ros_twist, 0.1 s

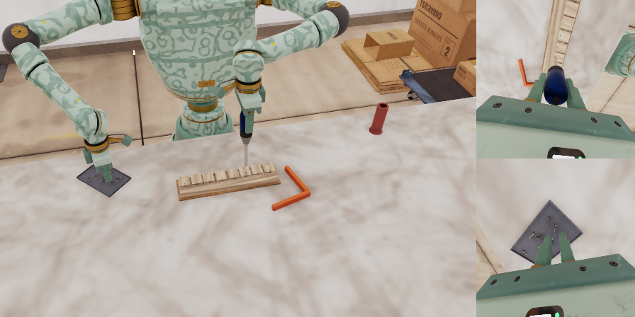R 412 -361 798, -1 0 -100, 99 16 -1, 16. L 485 62 985, 0 0 -100, -100 -1 0, 37. Base. Camera 1365 -165 1711, -71 16 -69, 22 98 0

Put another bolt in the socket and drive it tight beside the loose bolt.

right_twist: {linear: {x: 0.000, y: 0.000, z: 0.000}, angular: {x: 0.00, y: 0.00, z: 0.00}}
right_gripper: {position: 0.016}
left_twist: {linear: {x: 0.000, y: 0.000, z: 0.000}, angular: {x: 0.00, y: 0.00, z: 0.00}}
left_gripper: {position: 0.027}
cmd_vel: {linear: {x: 0.000, y: 0.000}, angular: {z: 0.00}}
